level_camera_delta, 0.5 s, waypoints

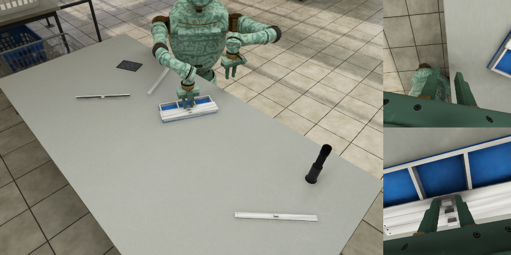R -28 925 1120, -1 100 0, 97 1 26, 31. L 211 852 1293, 0 100 0, -90 0 -43, 30. Base. Camera 965, -1 70 72, 100 1 0

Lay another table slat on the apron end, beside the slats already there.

R496485501500498499499 L500500500
